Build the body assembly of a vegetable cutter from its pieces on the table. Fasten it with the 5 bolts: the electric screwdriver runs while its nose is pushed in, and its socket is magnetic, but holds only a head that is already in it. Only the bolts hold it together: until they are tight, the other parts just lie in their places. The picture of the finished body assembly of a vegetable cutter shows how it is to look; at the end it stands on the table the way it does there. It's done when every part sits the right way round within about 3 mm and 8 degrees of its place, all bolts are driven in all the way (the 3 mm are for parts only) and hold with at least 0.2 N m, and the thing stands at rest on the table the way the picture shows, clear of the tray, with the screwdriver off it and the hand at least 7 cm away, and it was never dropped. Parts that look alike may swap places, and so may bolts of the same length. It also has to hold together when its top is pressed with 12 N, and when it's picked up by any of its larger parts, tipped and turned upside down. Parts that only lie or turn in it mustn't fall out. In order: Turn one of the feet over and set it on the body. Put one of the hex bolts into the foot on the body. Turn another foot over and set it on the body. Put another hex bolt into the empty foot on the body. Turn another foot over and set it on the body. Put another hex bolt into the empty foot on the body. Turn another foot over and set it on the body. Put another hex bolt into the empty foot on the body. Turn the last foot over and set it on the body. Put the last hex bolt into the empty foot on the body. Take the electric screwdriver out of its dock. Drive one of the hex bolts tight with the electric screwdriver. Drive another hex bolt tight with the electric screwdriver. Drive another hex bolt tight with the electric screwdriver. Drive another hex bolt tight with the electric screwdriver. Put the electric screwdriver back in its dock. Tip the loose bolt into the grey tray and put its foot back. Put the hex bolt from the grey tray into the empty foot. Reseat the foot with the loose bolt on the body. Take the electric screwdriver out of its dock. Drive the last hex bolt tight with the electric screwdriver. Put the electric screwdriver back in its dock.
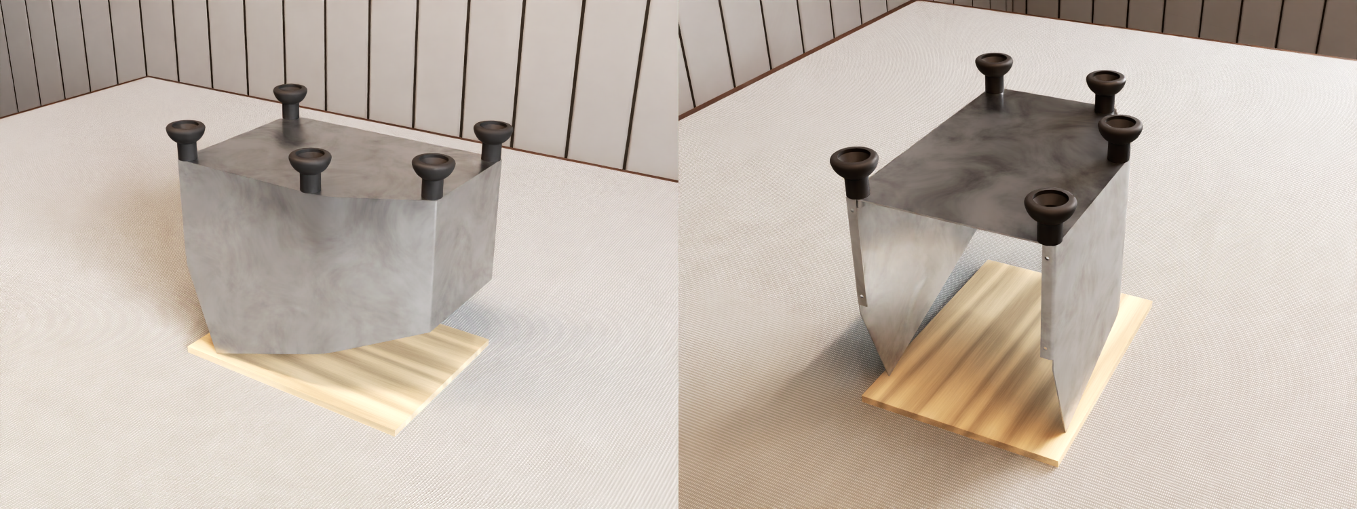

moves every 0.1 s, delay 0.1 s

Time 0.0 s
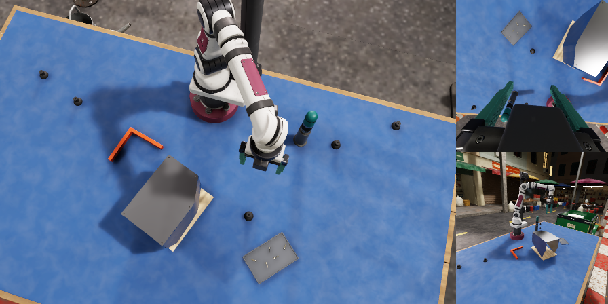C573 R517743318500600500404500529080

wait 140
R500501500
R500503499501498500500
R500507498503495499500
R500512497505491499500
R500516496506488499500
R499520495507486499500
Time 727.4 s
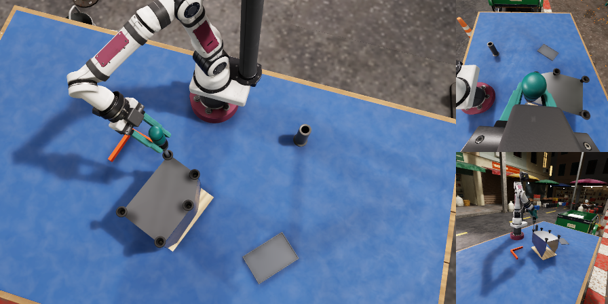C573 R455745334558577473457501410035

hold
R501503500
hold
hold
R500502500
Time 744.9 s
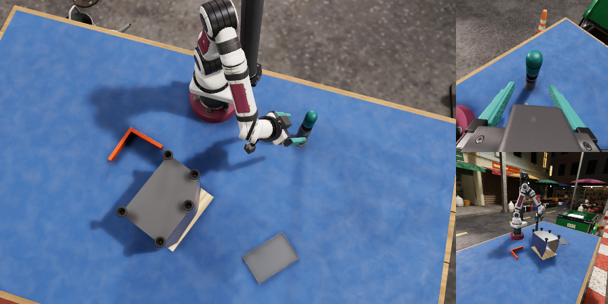C573 R546782357556577530547500412074

hold
hold
hold
hold
hold
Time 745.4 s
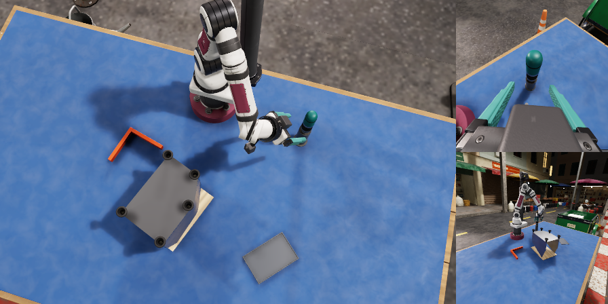C573 R546782357556577530547500412074

done
